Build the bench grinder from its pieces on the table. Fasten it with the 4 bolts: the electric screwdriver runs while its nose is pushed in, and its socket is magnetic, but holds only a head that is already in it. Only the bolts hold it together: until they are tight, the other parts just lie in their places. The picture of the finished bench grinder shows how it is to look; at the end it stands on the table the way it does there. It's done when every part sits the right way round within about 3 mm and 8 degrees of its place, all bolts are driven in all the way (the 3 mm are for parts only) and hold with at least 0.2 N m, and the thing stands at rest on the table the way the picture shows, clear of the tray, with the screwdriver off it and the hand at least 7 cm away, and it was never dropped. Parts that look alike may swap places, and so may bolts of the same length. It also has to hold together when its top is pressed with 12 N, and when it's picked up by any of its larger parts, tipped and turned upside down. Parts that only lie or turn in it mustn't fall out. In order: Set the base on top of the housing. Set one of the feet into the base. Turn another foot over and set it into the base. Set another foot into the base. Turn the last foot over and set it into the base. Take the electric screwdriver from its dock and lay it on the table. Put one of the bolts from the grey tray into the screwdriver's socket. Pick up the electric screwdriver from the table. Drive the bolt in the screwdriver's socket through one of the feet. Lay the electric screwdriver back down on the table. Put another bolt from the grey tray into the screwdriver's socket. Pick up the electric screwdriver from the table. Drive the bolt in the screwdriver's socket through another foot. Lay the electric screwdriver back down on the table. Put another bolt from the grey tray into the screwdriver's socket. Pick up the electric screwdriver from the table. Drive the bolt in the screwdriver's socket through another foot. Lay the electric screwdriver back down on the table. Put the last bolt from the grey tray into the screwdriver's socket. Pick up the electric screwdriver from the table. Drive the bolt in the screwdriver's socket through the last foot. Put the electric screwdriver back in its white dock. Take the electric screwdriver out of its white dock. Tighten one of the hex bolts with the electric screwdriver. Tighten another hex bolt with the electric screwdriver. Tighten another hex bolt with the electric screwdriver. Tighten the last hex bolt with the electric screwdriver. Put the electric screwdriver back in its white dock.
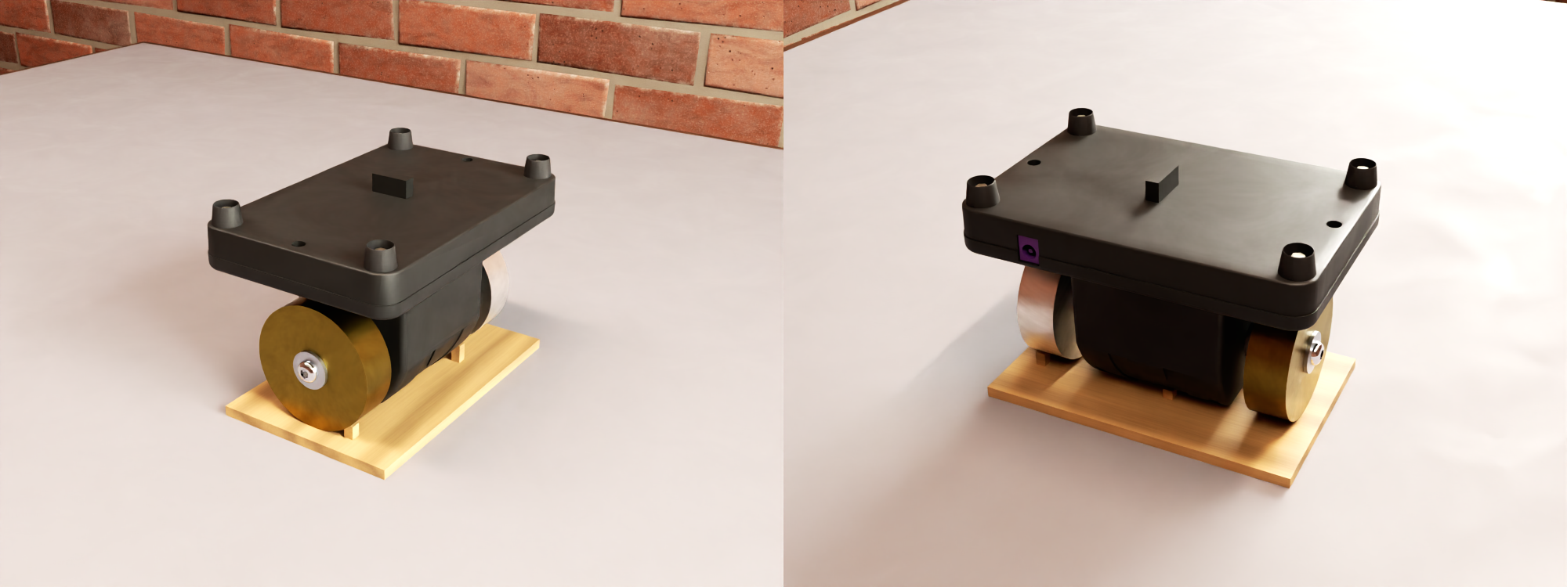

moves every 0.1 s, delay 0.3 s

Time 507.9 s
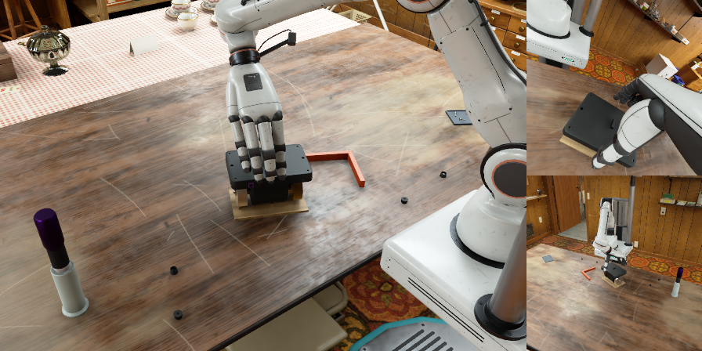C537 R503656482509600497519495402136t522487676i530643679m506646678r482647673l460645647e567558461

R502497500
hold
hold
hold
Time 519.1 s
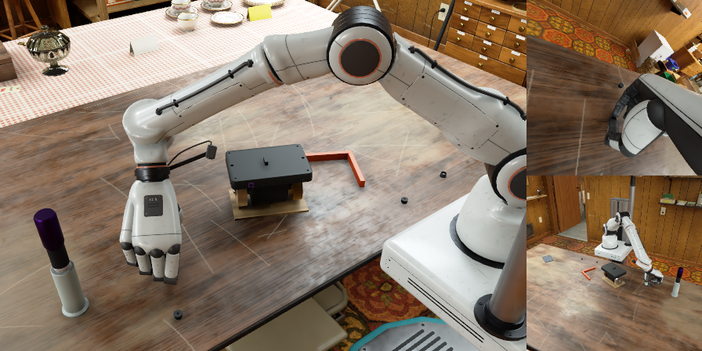C537 R454691427499600504509504400000t524550654i526581657m509562600r486557589l470557580e539580442

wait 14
Rt501502500
hold
hold
hold
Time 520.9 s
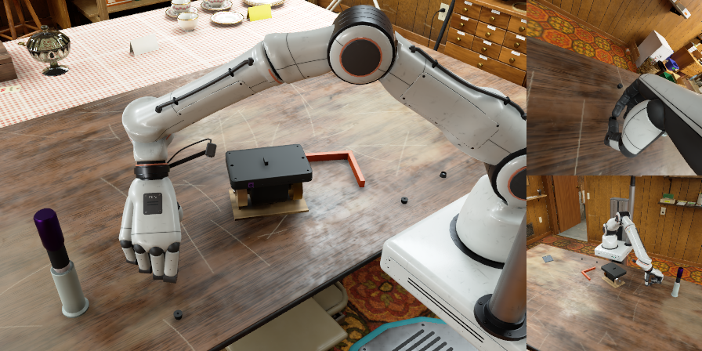C537 R454690427499600504509504400000t524550654i526581657m509562600r486557589l470557580e539580442

hold
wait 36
R501496500
R503492501
R506487505500498500500
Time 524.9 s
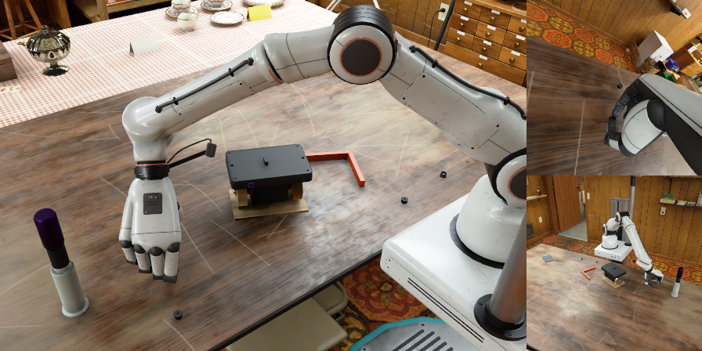C537 R454690427499600504509504400000t525550655i526581657m509562600r486557589l470557580e539580442

R509483511500496500500
R513480517500494499500
R518478522500491499500
R522477527500489499500
